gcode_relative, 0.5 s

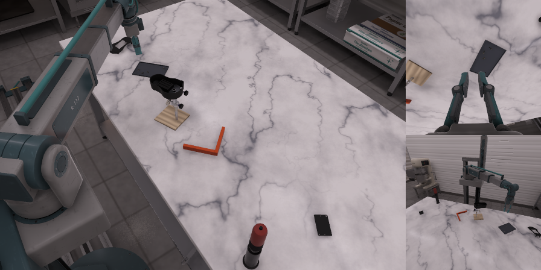R 567 558 170, 10 0 -100, 37 93 4, 20. Base. Camera 136 -548 972, 37 54 -76, 82 -57 0

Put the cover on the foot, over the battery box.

G91 G1 X6.5 Y102.3 Z-35.9 A3.2 B-1.1 C-19.2 S19.9
